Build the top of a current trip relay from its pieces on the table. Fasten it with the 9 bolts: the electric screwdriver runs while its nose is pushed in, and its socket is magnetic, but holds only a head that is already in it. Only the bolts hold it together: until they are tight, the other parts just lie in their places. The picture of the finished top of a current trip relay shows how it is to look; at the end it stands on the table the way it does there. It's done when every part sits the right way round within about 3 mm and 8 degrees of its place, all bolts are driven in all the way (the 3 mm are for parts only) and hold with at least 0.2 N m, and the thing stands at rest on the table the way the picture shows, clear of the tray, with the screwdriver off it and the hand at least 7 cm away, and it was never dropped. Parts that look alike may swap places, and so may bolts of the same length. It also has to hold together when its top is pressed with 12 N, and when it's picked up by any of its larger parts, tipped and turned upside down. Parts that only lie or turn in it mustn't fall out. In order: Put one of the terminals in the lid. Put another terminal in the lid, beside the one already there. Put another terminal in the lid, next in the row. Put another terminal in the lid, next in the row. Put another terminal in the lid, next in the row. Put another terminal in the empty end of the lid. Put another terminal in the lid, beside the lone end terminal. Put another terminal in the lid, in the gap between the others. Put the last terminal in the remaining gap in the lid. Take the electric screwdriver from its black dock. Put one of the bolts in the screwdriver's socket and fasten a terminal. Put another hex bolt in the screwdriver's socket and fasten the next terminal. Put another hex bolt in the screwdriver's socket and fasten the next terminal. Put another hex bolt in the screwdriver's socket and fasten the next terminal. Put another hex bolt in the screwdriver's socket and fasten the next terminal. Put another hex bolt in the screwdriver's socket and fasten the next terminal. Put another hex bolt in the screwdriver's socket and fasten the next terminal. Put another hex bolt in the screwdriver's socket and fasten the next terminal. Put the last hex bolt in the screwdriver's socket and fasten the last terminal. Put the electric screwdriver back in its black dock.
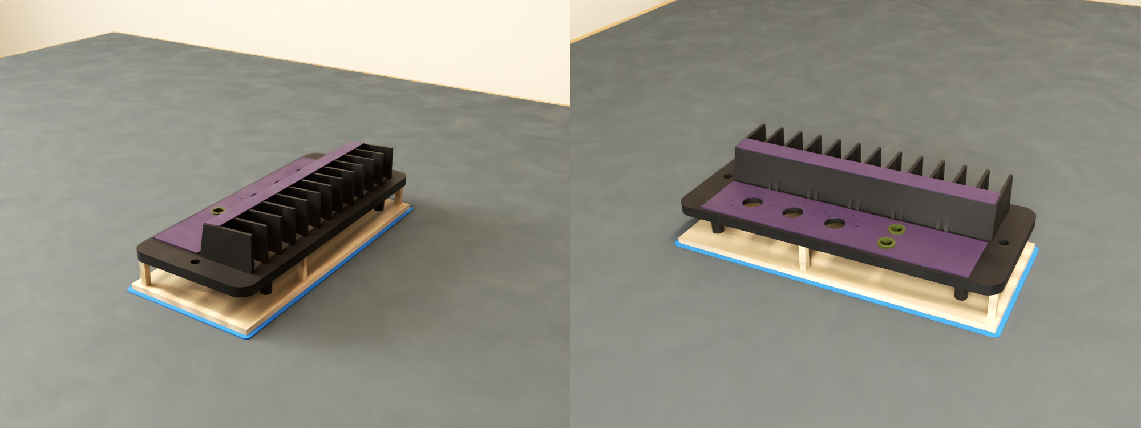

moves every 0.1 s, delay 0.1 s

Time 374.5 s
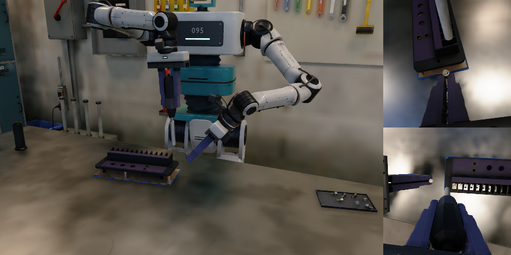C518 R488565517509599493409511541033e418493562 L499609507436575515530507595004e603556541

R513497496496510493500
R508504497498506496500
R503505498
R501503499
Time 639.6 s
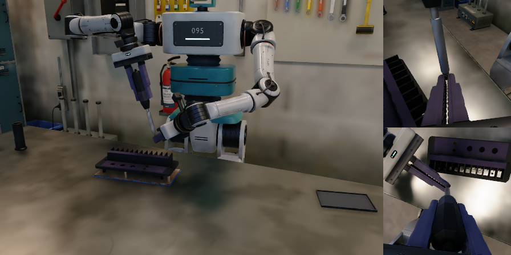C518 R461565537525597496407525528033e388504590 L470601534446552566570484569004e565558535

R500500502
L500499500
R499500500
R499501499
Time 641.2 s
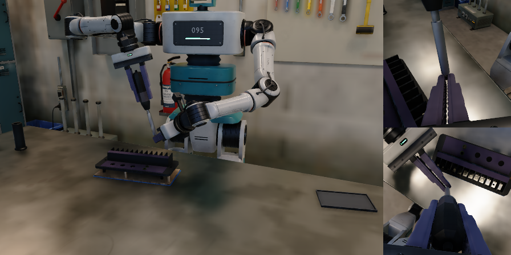C518 R460566537525597495404525491033e388505590 L470601534446552566570484570004e565559535

R499500499491466501500
R499501500491466501500
R499501500491465502500
R500500500493473502500
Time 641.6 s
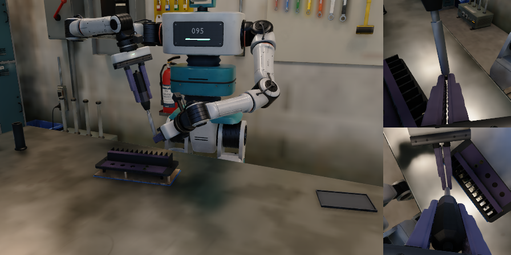C518 R460566537525597495422518440033e388507591 L470601534446552566570484570003e565559535

R501500500497488501500
hold
R500500500
hold
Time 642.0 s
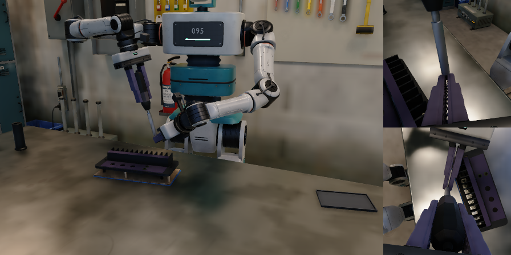C518 R460566537525597495434514426033e388507590 L470601534446552566570484570003e565559535

hold
hold
hold
L500500500500500500514
L500500500500500500507
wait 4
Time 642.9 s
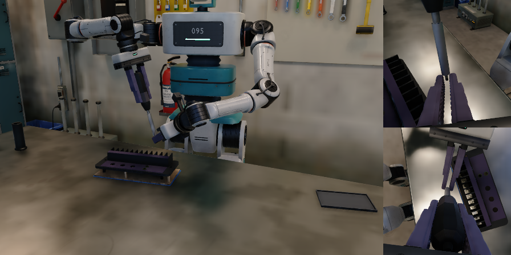C518 R460566537525597495434514427033e388507590 L469601534446552566570484570010e565559535

R500497500
R499495500 L502499497
R497492500500502500500 L505495495500500500520
R493491499502506501500 L507488494
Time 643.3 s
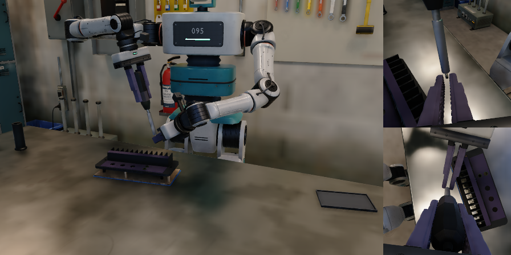C518 R459565537525597495433514427033e388507591 L471600533446552566570484569010e566558535

R489491498503512502500 L508480497
R485495496505520504500e501490501 L508473504
R481499495506526505500 L507468511
R480500493506529506500 L506466514
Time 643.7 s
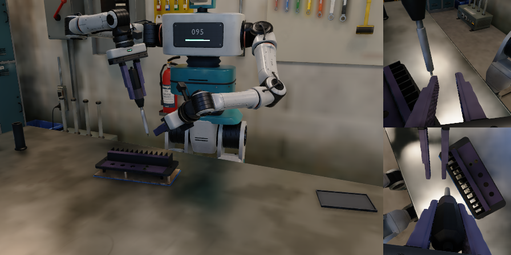C518 R453563535518598497414514451033e388503591 L474589534446553566570484570030e572558533

R478501492505530507500 L505469513
R478503493505530507500 L503479510
R479503493504530506500 L502488507
R480503493503528506500 L500494504
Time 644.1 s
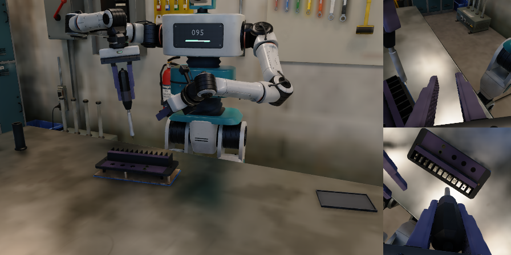C518 R443565532507600498400507496033e389502589 L475579539446553566570484570030e576556532

R482504494502525506500 L500498501
R488507496501518504500
R492508498500511503500
R496506499
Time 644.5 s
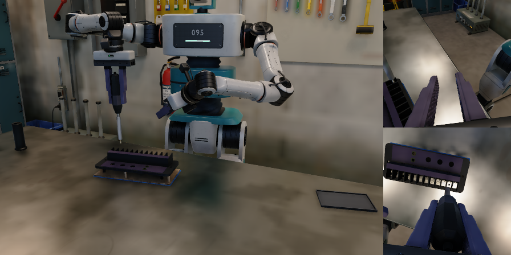C518 R437568530500600500403500525033e390502588 L475578539446552566570484570030e576556532

R499504500
R500502500
hold
hold
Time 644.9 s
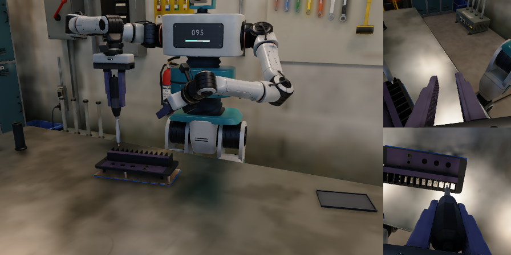C518 R437569530500600499403500525033e390502588 L475578539446552566570484570030e576556532

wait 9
R500500500
R500503500
R500506500
R500509500
R500511500
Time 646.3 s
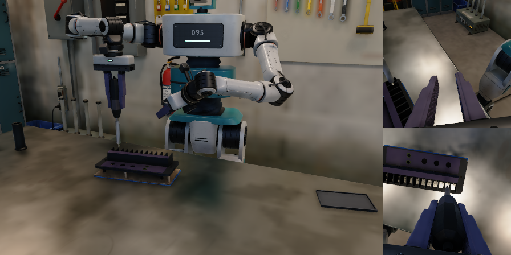C518 R437572529500600500403500525033e390504588 L475578539446552566570484570030e576556532

R500512500
R500511501
R500508501
R500506500
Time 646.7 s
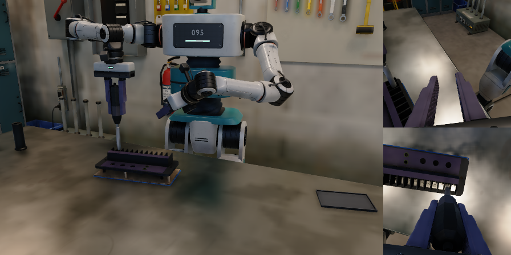C518 R437577530500600500403500525033e389506588 L475578539446552566570484570030e576556532

R501504500
R501502501
R500501501
R499501500
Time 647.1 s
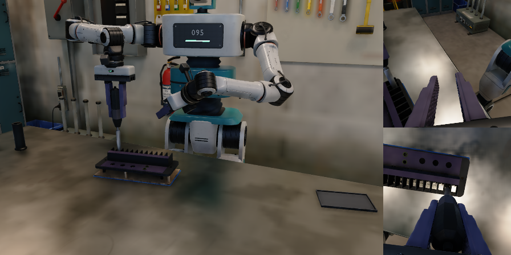C518 R437579530500600499403500525033e389507588 L475578539446552566570484570030e576556532

hold
R499499500
R499499499
R500499499
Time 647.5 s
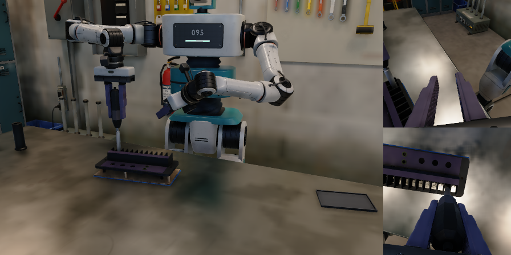C518 R437580530500600499403500525033e389507588 L475578539446552566570484570030e576556532

R501498499
R502498500
R502499502
R501499503
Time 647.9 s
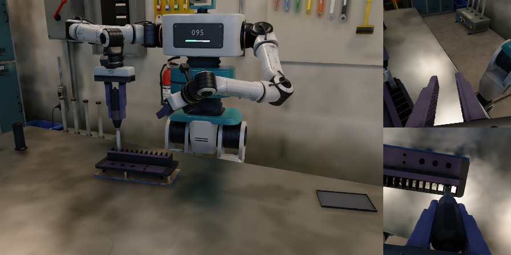C518 R437580529500600500403500525033e390507588 L475578539446552566570484570030e576556532

R499499502
R498499501
R498500499
R498500497
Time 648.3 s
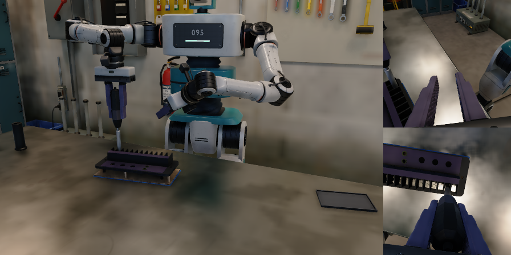C518 R437580530500600499403500525033e389507589 L475578539446552566570484570030e576556532

R500500497
R502500498
R502499500
R502499502
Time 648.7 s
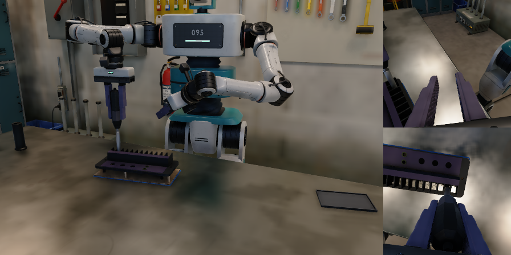C518 R437580529500600500403500525033e390507588 L475578539446552566570484570030e576556532

R500500501
R499500500
hold
hold
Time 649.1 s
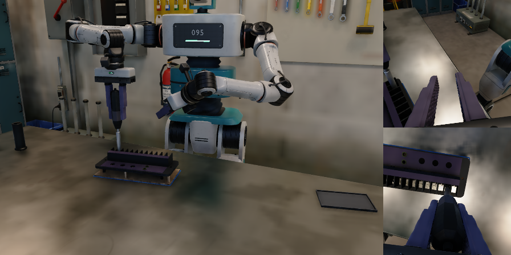C518 R437581530500600499403500525033e390508588 L475578539446552566570484570030e576556532

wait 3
R500499500
R500500500
R500502500
R500503500
R501503500
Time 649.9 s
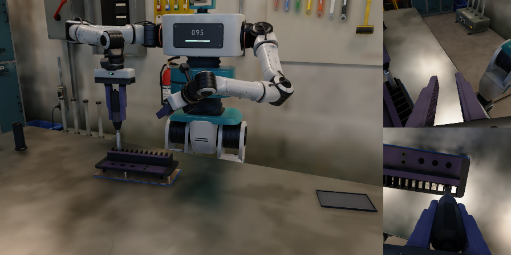C518 R437582530500600500403500525033e390508588 L475578539446552566570484570030e576556532

R501503501
R501504501
R500504501
R500504501
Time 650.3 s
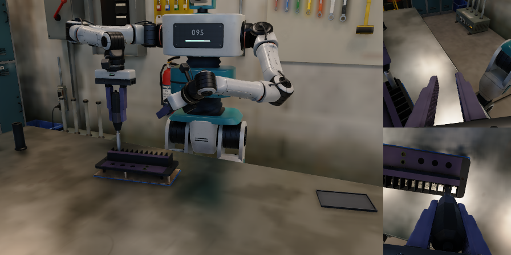C518 R437582530500600499403500525033e390508588 L475578539446552566570484570030e576556532

hold
hold
R500503501
hold
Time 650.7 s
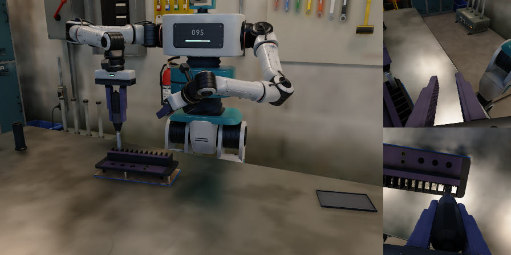C518 R437583530500600499403500525033e390508588 L475578539446552566570484570030e576556532

hold
hold
R500504501
hold
